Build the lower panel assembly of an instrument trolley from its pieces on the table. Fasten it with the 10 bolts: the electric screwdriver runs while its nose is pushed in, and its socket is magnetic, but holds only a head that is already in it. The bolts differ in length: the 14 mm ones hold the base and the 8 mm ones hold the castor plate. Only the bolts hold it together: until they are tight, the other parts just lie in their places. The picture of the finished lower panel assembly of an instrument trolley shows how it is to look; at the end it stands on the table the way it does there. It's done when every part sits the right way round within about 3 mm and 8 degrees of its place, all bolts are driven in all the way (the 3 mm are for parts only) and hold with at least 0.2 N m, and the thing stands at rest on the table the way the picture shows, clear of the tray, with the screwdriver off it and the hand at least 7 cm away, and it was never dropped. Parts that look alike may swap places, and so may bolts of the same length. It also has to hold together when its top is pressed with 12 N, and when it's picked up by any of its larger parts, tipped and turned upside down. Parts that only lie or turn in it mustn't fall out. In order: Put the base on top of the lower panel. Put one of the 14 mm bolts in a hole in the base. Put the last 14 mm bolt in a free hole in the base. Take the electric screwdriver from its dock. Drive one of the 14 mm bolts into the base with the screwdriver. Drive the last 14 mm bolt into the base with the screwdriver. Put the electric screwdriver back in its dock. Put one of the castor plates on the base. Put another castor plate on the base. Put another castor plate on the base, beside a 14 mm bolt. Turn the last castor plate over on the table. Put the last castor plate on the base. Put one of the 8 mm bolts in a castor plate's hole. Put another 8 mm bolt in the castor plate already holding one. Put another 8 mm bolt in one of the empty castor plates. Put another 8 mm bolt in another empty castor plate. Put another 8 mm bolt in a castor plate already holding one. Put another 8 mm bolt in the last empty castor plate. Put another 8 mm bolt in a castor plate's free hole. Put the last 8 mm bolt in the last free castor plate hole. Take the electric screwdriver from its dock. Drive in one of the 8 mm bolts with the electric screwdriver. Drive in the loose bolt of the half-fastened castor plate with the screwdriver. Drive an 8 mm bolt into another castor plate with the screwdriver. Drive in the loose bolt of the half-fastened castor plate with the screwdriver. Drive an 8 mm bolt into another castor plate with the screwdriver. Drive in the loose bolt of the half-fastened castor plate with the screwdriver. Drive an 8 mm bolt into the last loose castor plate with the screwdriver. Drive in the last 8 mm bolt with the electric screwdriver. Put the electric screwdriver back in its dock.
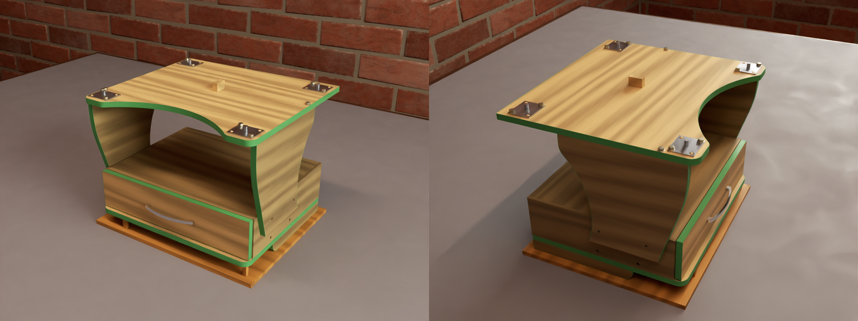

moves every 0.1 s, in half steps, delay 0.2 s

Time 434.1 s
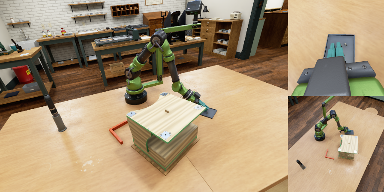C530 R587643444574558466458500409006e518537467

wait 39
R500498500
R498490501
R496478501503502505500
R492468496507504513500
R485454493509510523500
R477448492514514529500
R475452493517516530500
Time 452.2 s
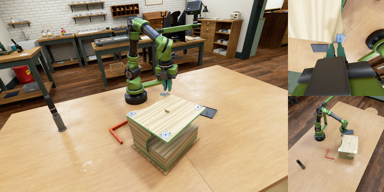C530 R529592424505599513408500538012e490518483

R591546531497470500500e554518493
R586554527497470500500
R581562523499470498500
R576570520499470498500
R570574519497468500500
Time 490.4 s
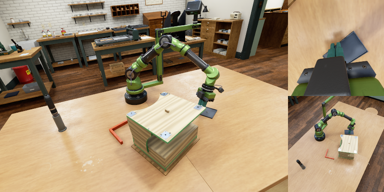C530 R568639437475597493473500596006e527540478

R425516512500540500500
R443518509500530500500
R466518504500518500500
R487516502
R496514501501502502500
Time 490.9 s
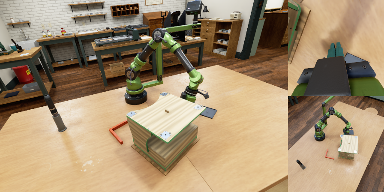C530 R548643440475597503511500599006e521534478

R498510501
R500508500
hold
R500504500
hold
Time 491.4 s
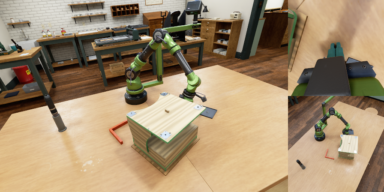C530 R547646440474596504513499599006e523536477

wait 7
R500502500500500500514
R500502500500500500506
hold
hold
hold
hold
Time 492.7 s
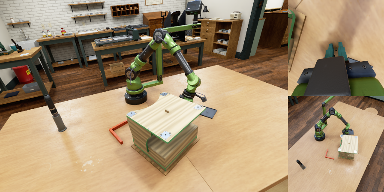C530 R547646441474597504513499599019e523536477

hold
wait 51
R500498500
R500494500500498500500
R502490499499494498500
R502486499499486498500
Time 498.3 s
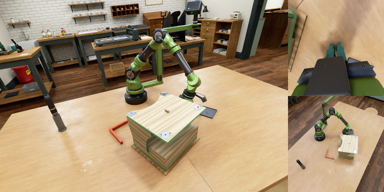C530 R547646440474597504513499599012e523535478

R502486499500474497500
R503490498502464496500
R505492497501454494500
R505496497501448494500
R505496497503446493500
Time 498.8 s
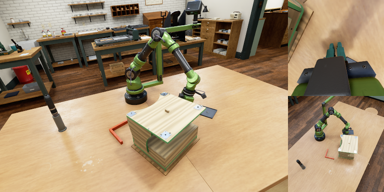C530 R547643440477597498490499600012e519532479

R505496497503446493500
R506496498503444493500
R504496499504444495500
R506494498504446495500
R506496498504446495500
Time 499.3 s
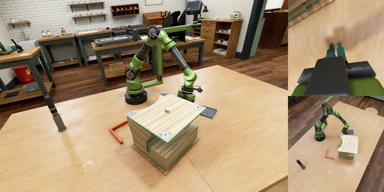C530 R549641439487599490438499578012e514529478

R504496499506444495500
R504496499508444497500
R504496499506446498500
R506496501506446498500
R504496499506446498500
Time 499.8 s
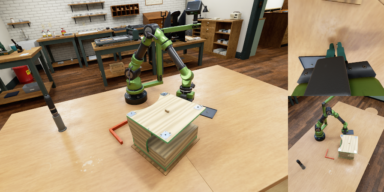C530 R550640439495599491409499541012e509527475

R504496499506444498500
R503496500507444500500e481500477
R503496500507446500500
R503498500508446501500
R502498503507444503500
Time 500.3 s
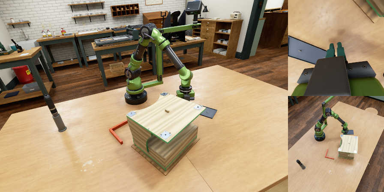C530 R551639439500600496400500491012e504527469

R501496502507444503500
R502496499507444503500
R502496499505444504500
R501496502505446504500
R500498500503446505500
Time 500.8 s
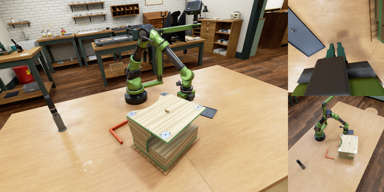C530 R552638439498600502418500442012e502528465

R502500499503448505500
R502502499503456505500
R500504500502464503500
R500508500501476502500
R502510499501488502500
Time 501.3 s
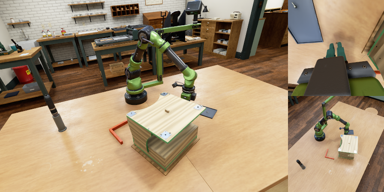C530 R552638439493600504453500412012e503530462

R502510499
R500506500
hold
hold
hold
